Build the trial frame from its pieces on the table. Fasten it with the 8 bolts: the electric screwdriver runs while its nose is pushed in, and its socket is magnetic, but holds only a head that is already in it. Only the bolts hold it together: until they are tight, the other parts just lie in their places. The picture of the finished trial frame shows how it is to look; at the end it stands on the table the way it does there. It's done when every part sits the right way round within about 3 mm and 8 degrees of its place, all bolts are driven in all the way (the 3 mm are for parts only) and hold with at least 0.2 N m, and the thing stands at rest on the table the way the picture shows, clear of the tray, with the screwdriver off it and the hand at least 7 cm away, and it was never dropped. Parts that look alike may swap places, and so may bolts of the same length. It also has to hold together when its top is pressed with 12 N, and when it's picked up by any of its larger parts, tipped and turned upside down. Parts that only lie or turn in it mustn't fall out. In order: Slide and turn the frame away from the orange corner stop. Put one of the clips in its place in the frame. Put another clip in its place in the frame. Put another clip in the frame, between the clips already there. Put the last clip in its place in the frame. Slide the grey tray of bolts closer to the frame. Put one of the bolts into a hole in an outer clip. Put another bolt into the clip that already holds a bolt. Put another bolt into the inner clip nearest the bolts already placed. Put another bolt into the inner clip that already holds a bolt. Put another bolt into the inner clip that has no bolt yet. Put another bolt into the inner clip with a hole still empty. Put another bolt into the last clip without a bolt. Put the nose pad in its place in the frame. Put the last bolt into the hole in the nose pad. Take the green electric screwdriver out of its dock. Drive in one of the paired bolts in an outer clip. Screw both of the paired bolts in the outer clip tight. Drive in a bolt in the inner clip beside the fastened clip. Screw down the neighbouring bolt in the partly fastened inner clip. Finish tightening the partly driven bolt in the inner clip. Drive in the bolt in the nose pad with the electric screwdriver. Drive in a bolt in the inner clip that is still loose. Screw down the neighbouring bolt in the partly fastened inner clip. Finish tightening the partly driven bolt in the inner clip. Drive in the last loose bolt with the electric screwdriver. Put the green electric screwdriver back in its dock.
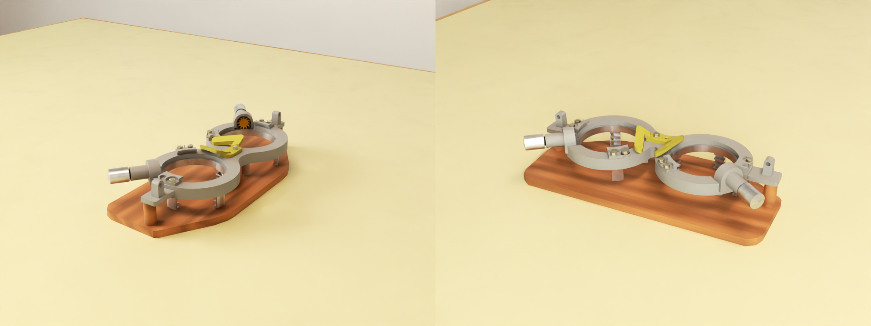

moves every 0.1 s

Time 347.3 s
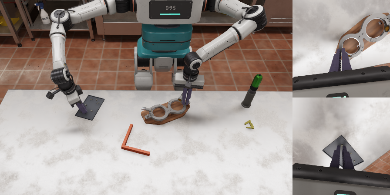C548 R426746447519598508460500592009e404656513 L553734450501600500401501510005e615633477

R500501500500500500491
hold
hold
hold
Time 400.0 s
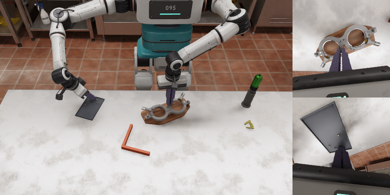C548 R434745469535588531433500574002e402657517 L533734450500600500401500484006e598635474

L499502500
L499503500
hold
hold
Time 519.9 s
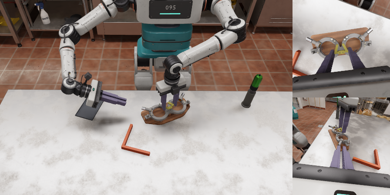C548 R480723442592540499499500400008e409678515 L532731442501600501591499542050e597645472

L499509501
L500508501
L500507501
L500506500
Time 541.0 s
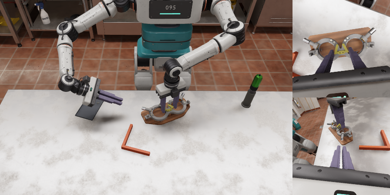C548 R474726445586552503481537409008e407674516 L532735443501600500591499542054e597647472

R484508511530515512500
R484509510529516513500 L500498500
R483509509528517513500 L500495499e499494500
R484508509527518513500 L500491499
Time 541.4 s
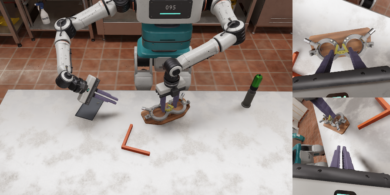C548 R467730450576564509452565441008e405669516 L532734443501600501591499542054e597646472

R484508509526519514500 L499488500
R484509510526519514500 L500486501
R483508510525520515500 L500485500
R484508510524521515500 L500487500
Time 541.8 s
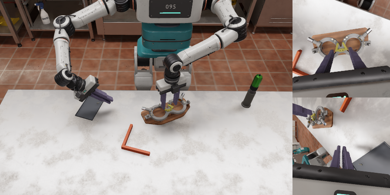C548 R460733454565574516427567486008e405666516 L532728443501600500591499542054e597642472

R484508509523522516500 L500490500
R484508509522523517500 L500494500
R484508509521523517500
R484508509520523517500
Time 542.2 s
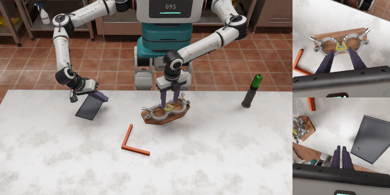C548 R452737458552583522416544533008e404663515 L532725443501600500591499542054e598641473

R484508509519524518500
R485508509517523517500
R486507509514520515500
R489505506510515512500
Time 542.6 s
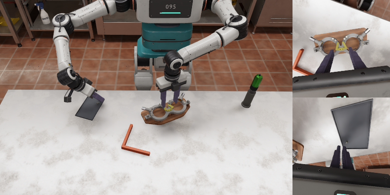C548 R446740462539587529427511567008e405662514 L532725443501600500591499542054e598641473

R493503504507510508500
R496502502504505505500
R499501500501502502500
hold
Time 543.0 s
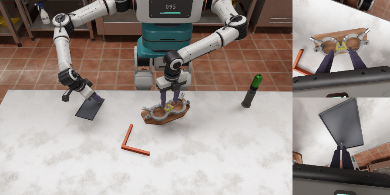C548 R444741463535588531434500575008e405662514 L532725443501600500591499542054e598641473

hold
hold
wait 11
R499500500500499500500
R499502500500498500500
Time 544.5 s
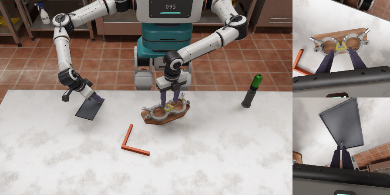C548 R444741463535588531433501574008e405662514 L532725443501600500591499542054e598641473

R500505500501497500500
R500507500501497500500
R500507500500498500500
R499507501500498500500
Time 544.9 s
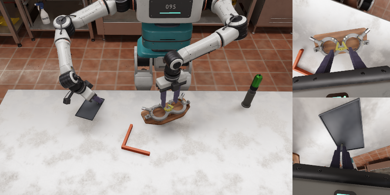C548 R444744463534588533430500572008e406664512 L532725443501600500591499542054e598641473

R499505500500499500500
R500503499
hold
R500501500500500500492
hold
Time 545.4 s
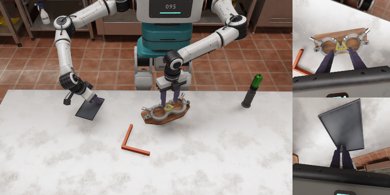C548 R443745463534588533430500571008e407664511 L532725443501600500591499542054e598641473

hold
hold
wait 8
R501500500 L500500499500498500497
R501497500 L500500499500494500500
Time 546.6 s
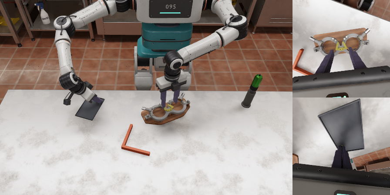C548 R443745463534588533430500571002e407664511 L532725442501600500590499543054e598641473

R504492498498498499500 L500500499499488500500
R509486495496494496500 L500499497499481500500
R515483492493488492500 L499498496500475499497
R523482488489483489500 L499499495500469499500
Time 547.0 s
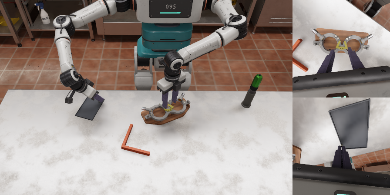C548 R447740461536588531423509564002e406663511 L532725441502600500575499566048e597641473

R530483485486478486500 L499499495499466500497
R535484482483475484500 L499498494499466500500
R537487481481474484500 L500499494499466500497e495495501
R537488480480474484500e507502489 L500499495499465500500
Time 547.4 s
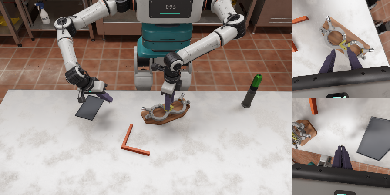C548 R462733454545586524412539527002e408665508 L531725439502600500533499595042e595639473

R537488479479474485500 L499498494499465500497
R537490479478474486500 L499498494499465499500
R537494480478474486500 L499501495500465499497
R537494479477475486500 L500499494499465500500
